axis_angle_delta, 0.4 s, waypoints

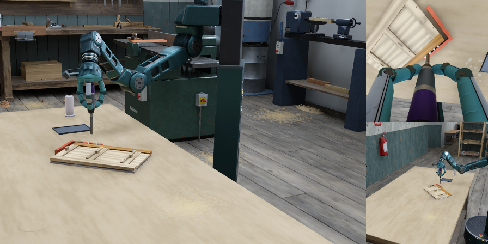R 367 487 174, -3 2 -100, 20 -98 -3, 23, tips 0 -21 151, 17 10 151, -16 9 151. Base. Camera -239 2198 593, 14 -96 -26, -99 -16 3

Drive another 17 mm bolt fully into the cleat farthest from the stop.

position: 3.2 -2.1 -0.7; rotation: 0.99 0.12 0.00 0.5; gripper: 0.8; thumb: 0.2 2.4 -1.3; index: -2.4 -2.5 -2.1; middle: 1.6 -1.2 -1.0
